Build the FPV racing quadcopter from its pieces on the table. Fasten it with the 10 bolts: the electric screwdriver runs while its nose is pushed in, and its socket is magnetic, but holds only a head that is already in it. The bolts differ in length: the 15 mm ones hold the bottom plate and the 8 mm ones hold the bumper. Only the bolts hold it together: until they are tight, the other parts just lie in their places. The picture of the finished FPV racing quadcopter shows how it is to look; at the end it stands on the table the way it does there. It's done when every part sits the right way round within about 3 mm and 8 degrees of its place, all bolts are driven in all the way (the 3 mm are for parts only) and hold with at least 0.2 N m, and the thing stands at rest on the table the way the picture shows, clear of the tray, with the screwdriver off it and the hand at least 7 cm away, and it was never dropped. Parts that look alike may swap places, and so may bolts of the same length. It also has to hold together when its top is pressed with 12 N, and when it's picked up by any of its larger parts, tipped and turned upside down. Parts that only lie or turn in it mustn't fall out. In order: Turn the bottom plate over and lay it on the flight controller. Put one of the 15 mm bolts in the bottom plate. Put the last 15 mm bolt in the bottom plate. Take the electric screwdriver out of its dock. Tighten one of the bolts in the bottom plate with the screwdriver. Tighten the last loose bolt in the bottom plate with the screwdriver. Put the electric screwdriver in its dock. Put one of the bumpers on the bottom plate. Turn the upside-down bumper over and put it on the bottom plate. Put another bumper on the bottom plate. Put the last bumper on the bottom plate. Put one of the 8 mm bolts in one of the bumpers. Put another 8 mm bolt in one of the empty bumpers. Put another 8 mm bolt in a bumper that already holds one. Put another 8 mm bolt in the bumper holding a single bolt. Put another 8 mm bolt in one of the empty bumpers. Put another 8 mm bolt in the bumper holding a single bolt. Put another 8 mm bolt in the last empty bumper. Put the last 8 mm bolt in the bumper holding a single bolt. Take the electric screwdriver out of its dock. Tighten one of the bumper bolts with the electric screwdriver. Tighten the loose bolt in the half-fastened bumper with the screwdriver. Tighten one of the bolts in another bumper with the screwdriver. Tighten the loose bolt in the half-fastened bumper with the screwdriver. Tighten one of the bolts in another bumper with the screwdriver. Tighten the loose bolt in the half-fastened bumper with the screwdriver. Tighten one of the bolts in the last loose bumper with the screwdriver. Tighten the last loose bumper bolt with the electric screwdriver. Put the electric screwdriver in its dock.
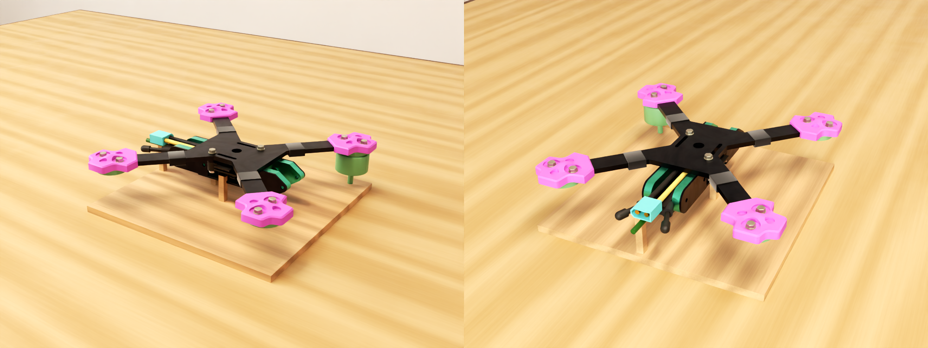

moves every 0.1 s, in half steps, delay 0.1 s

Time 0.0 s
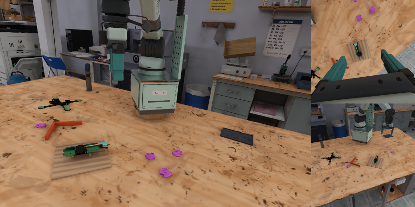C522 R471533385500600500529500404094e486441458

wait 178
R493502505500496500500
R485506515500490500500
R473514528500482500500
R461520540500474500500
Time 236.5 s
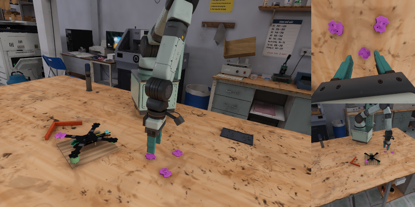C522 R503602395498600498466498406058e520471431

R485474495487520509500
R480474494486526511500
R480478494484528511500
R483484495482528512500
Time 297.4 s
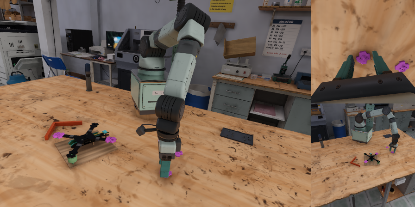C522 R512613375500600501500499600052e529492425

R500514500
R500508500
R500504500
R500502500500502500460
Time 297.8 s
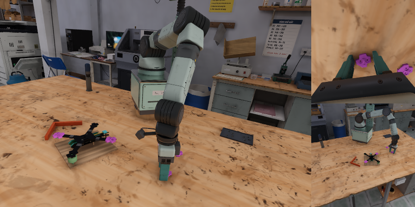C522 R512615375500600501500499600051e529493424

R500502500500502500460
R500502500500500500460
R500502502500500500490
R500502502500500500490
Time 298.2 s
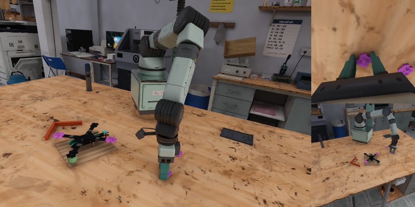C522 R512615375500600500500500600040e529493424

R500502502500500500490
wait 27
R500496500
R500486500
R498470498
R494454501500502498500
R486434503499504496500
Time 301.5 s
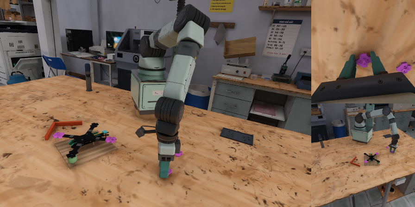C522 R512611375501600500501500600040e529489425

R479418506499506494500
R469408508498508490500
R461408510498510488500
R451410510495512487500
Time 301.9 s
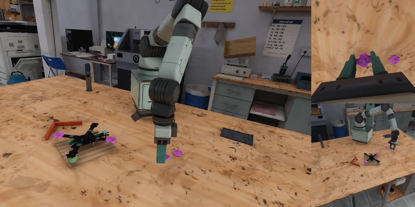C522 R508597376505600499504501600040e526478429

R449418510495512485500
R439420512493516485500
R436424515493518485500
R432430518491518487500
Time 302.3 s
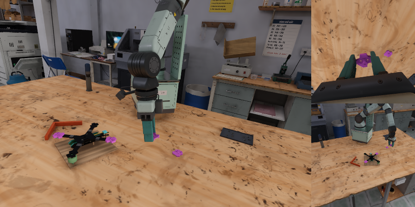C522 R496577379515599493516505599040e512461437

R427434521489520488500
R428442527488520490500
R425446533486522493500
R422454538487522495500
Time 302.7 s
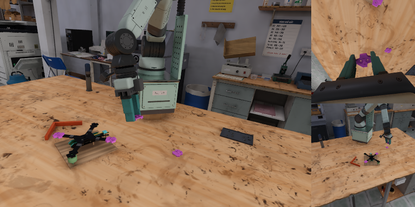C522 R483565383521596484528510595040e503453443

R420464540489522496500
R418474547489524498500
R421486553492524500500
R424498560493524504500
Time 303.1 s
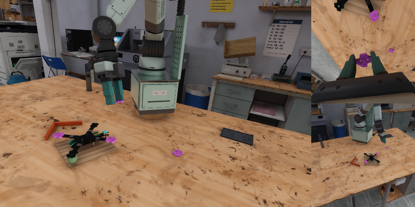C522 R465557393520593471546518587040e492444453

R427510564495522505500
R432522567495522505500
R438532569497522505500
R445540572499520504500
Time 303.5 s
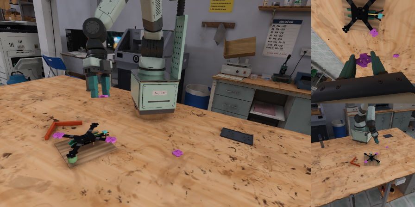C522 R450560406512592464559523578040e484442458

R451550573501518506500
R457560572503518505500
R467566568505516503500
R472578565505514503500
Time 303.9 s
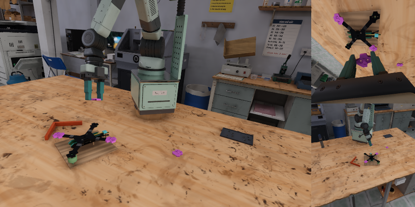C522 R440571421504593463568524569040e475446455

R480582555503512504500e455554450
R487582546503510504500
R490570533502506502500
R494552520502504502500
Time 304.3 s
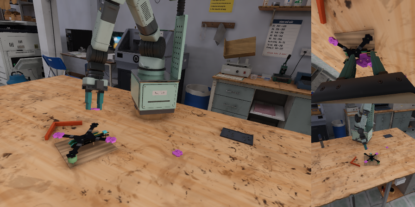C522 R437585430500594465572524565040e468454447

R496532511
hold
R500504502
hold
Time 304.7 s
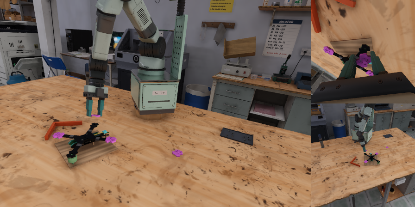C522 R436593433499594466573524564040e464461442

hold
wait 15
R498506500
R496514503
R495526503
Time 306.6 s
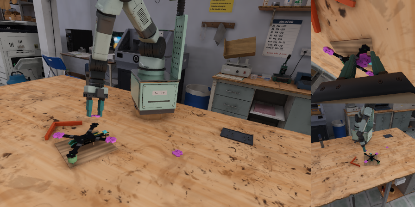C522 R436594433499594466573524564040e464462441

R494532501e491536475
R496532501
R496526501500502500500
R498520502
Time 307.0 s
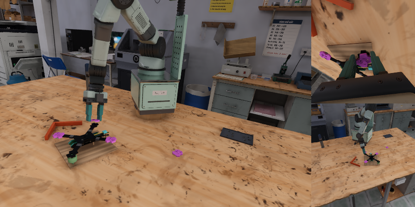C522 R435600434499594466574524563040e462469436

R498512502
R498506500
R498504498
R499504496
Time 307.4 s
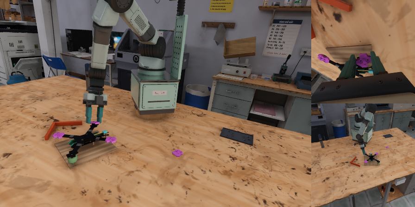C522 R434602434499594466574524563040e461471436

R501502494
R501500494502500500500
R501500494506500499500
R501502494512498498500
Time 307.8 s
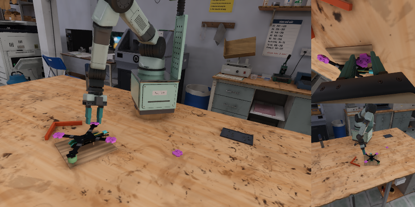C522 R434603433499595469574522564040e461471436

R501502494516498499500
R501504494520500500500
R501504494522500500500e509492502
R501504496522500498500
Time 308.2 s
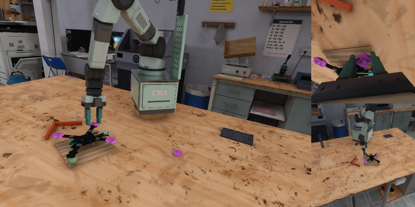C522 R435603433500599483574511566040e463468436

R501504496520500498500
R501504494518500498500
R501504494518500500500
R499504496512500500500e528516478
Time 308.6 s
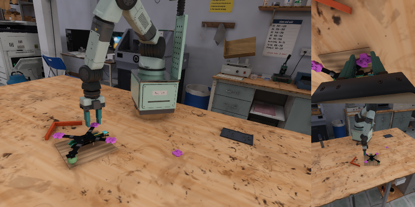C522 R435604433501600498574501567040e468470433

R499504496506500501500
hold
R499504496500500500500
hold
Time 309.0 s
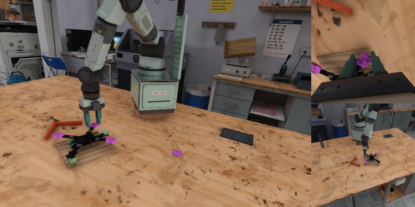C522 R435604433501600501574499567040e470471432

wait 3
R499504496500500500514
R499504496500500500512
hold
hold
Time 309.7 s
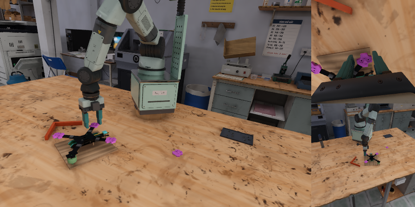C522 R434604432501600500574499567052e470472431

hold
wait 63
R500496500
R500490500
R505480493496500501500
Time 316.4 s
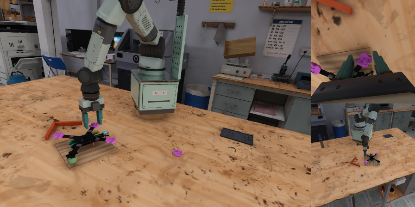C522 R434604432501600500574499567052e470471432

R509470482494500499500
R516466458487502498500
R526470436480502500500
R536474415474504501500
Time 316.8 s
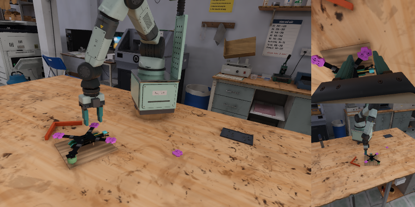C522 R437598427501600494575503566052e472465435

R540478406470506502506
R545480397468508502500
R543480400468510504500e526492497
R543480402469512506500
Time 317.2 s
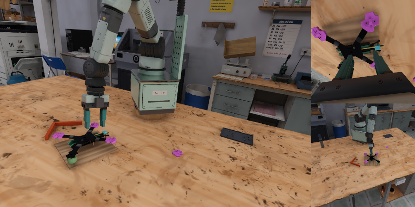C522 R444594409499597476577516562058e472461438

R546478403469516508500
R551478408471522508500
R557482419477526509500
R567490438483530507500
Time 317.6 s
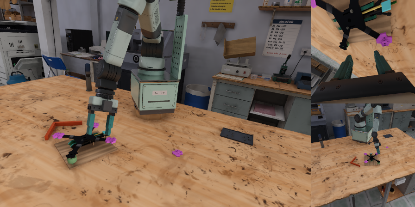C522 R455590388489589455583533545058e493463433

R575498458491532506500
R584508483500532502500
R588516503508532498500
R592522520513530495500
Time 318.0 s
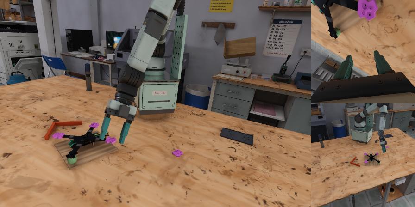C522 R471590381477587456589537525058e515466433

R598526531518526490500
R600526541522520485500
R601524545521518484500
R602526549521516484500
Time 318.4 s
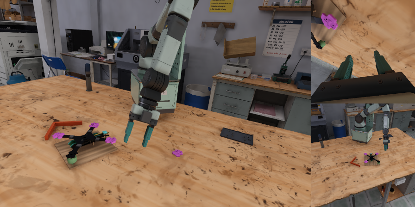C522 R489594386476592469595529514058e522466435

R597526548521512482500
R595524546522510479500
R597522548522510477500
R592520543518508480500
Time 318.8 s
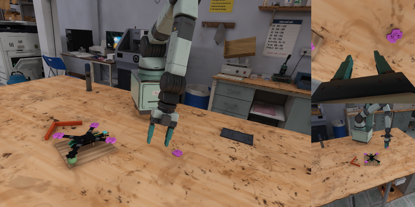C522 R512600398487598488599514507058e522466435

R584520540516506480500
R563516530513506485500
R540512518508504490500
R522508510
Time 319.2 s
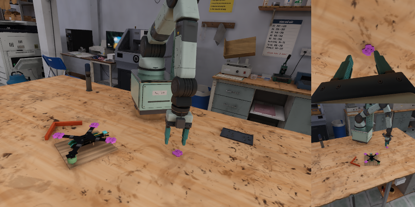C522 R527603405498600499600502503058e520468433

R507502503502500498500
R500500500
hold
hold
